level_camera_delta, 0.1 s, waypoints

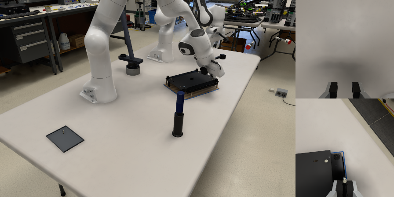R 369 510 1116, 44 89 14, 38 -5 -92, 6. L 500 484 1596, 1 100 0, -79 1 -61, 24. Camera 1375, 0 51 86, 100 1 0

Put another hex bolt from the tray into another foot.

R527513530496496496494 L500500500500501500500
